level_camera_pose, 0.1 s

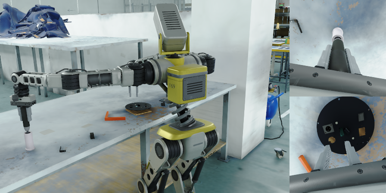R -92 536 1941, 0 100 0, 100 0 0, 35. L -605 484 1372, -1 100 2, -98 -1 20, 31. Base. Camera 649, -1 27 96, 100 3 0
R477634735500600500600500500035 L349621593499600502402499520031 B500500500

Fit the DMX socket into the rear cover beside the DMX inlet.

L349625593499600502402499520000
